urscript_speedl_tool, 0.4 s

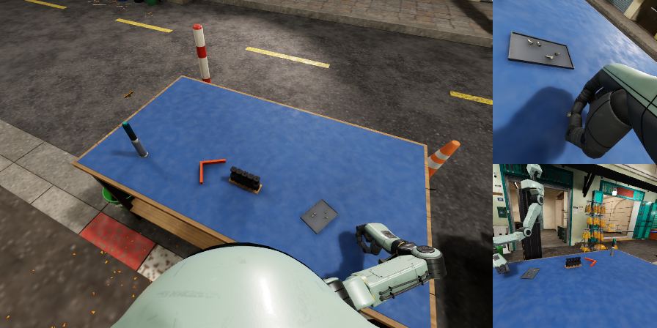R 462 876 267, -14 99 0, -7 -1 100, 0, tips 23 48 128, 26 64 131, 8 53 79, -13 51 70. Base. Camera 890, 0 79 61, 100 0 0

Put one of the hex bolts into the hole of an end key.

speedl(in_tool([-0.007, -0.004, 0.028, 0.01, 0.01, 0.00]), a=5)
rq_move(255)
set_thumb([0.000, 0.004, -0.002])
set_index([0.000, -0.004, -0.002])
set_middle([0.000, 0.001, -0.003])
set_ring([0.000, 0.001, -0.003])
set_base([0.000, 0.000, 0.000])
